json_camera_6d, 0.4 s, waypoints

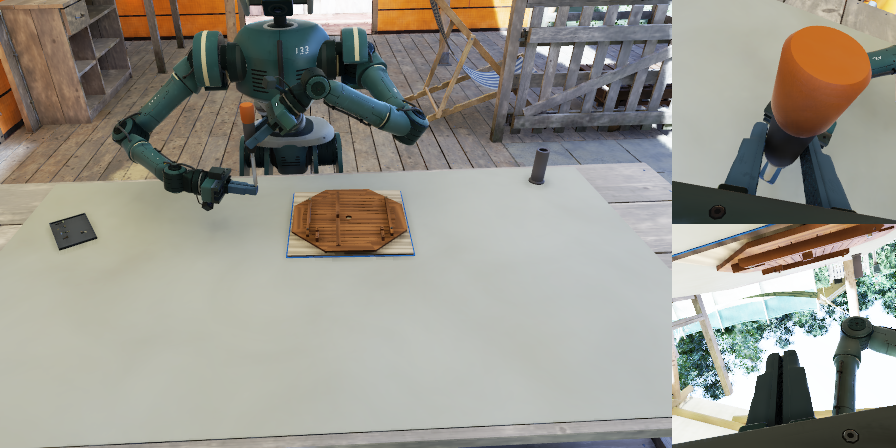R -218 -90 1349, 99 14 -6, 13 -55 83, 2. L -209 -207 1268, -77 61 21, -21 -54 81, 29. Base. Camera 793, -1 -83 -55
{"right": {"position": [-0.218, -0.090, 1.349], "rotation": [-0.085, 0.824, 0.560, 0.128, -0.549, 0.826], "gripper": 0.002}, "left": {"position": [-0.209, -0.207, 1.268], "rotation": [-0.606, -0.579, -0.545, -0.211, -0.543, 0.812], "gripper": 0.029}, "base": [0.000, 0.000, 0.000]}

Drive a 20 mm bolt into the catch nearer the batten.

{"right": {"position": [-0.218, -0.096, 1.345], "rotation": [-0.085, 0.824, 0.560, 0.129, -0.548, 0.826], "gripper": 0.003}, "left": {"position": [-0.209, -0.208, 1.268], "rotation": [-0.605, -0.581, -0.545, -0.211, -0.543, 0.813], "gripper": 0.000}, "base": [0.000, 0.000, 0.000]}
